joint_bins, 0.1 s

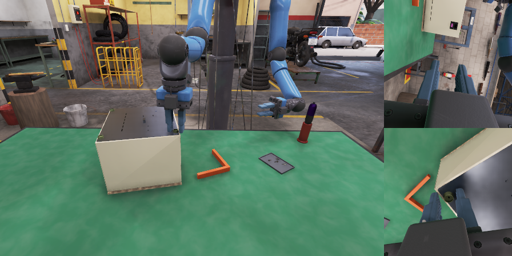R joints 32 38 58 0 -96 0, 562 -521 214, 0 0 -100, -54 -84 0, 26. L joints -7 5 51 94 -84 -34, 387 -49 138, 0 -100 -1, -1 -1 100, 28. Torso joints 802. Base. Camera 1082 -667 492, -83 32 -46, 35 94 1

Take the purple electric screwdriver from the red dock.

128 128 130 128 126 128 70 128 128 128 128 128 128 75 128 128 128 128
